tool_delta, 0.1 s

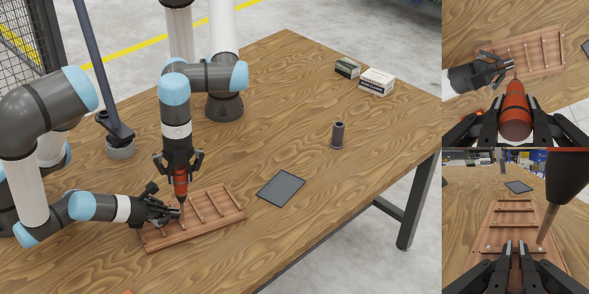R -171 1097 1060, 79 49 36, 41 0 -91, 10. L -133 932 1034, -2 100 -3, 98 2 18, 37. Camera 1140, -2 63 78, 100 2 0

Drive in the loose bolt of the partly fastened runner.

R498500502500499500501 L527521493507501500463
